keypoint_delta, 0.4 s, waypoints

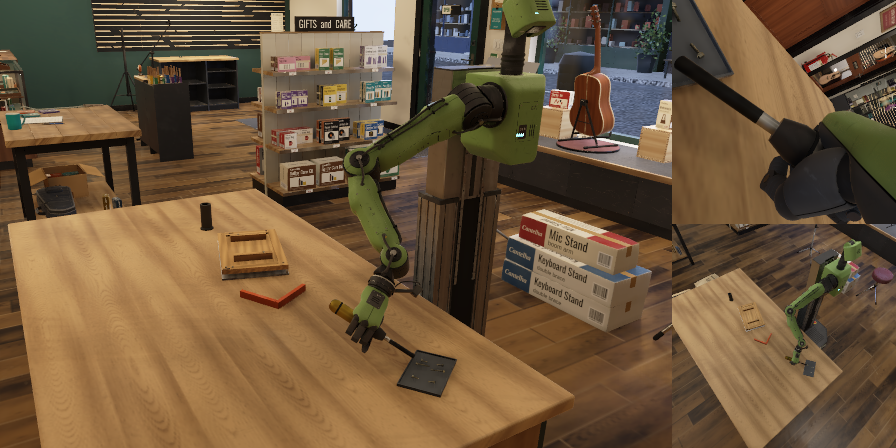R 53 724 1164, -45 89 -4, -19 -14 -97, 0, tips 35 65 102, 20 39 66, 5 37 66, -10 35 60. Base. Camera 750, 0 34 94, 100 -1 0

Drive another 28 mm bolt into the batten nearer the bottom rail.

R502503502498499496498498496t500501499i501508491m500508495r499508494 B500500500
